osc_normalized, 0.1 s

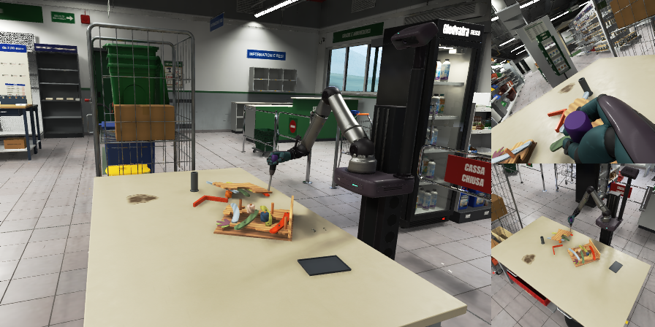R 357 -344 175, 69 62 -38, 69 -71 10, 1, tips 17 38 123, 23 55 124, 6 54 124, -10 43 56, -22 41 51. Base. Camera 1198 1263 573, -38 -90 -22, -92 38 3

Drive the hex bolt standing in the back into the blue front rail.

[0.000, 0.000, 0.012, 0.000, 0.000, 0.000, 1.00, 0.000, 0.000, 0.000, 0.000, 0.000, 0.000, 0.000, 0.000, 0.000, 0.000, 0.000, 0.000, 0.000, 0.000, 0.000, 0.000, 0.000, 0.000]
